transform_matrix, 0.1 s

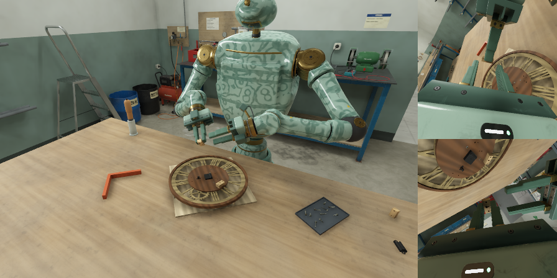R 493 -42 174, 69 54 -48, -40 84 37, 16. L 481 11 188, 40 -85 -35, -59 5 -80, 39. Base. Camera 1098 356 578, -75 -45 -49, -51 86 -1
right matrix: -0.597 -0.403 0.694 0.493 0.062 0.839 0.541 -0.042 -0.800 0.366 -0.476 0.174; gripper: 0.016
left matrix: -0.700 -0.592 0.399 0.481 -0.528 0.052 -0.848 0.011 0.481 -0.804 -0.349 0.188; gripper: 0.039
base: 0.000 0.000 0.000

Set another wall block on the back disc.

right matrix: -0.596 -0.403 0.695 0.493 0.063 0.839 0.541 -0.042 -0.801 0.367 -0.474 0.174; gripper: 0.000
left matrix: -0.701 -0.591 0.400 0.481 -0.528 0.053 -0.847 0.010 0.479 -0.805 -0.349 0.189
base: -0.001 0.034 -0.001
